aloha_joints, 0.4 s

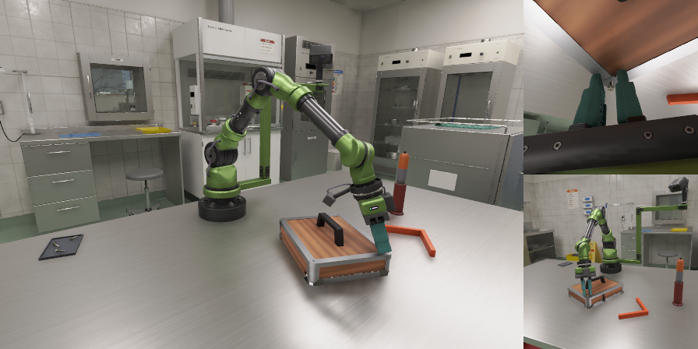R joints -8 39 0 88 4 42 -55, 539 107 72, 28 19 -94, -64 77 -4, 17. Camera 826 -476 386, -76 60 -25, 62 79 1
[-0.140, 0.679, -0.004, 1.530, 0.073, 0.737, -0.951, 0.18]

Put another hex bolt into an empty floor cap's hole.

[-0.122, 0.625, -0.006, 1.537, 0.059, 0.805, -0.963, 0.14]
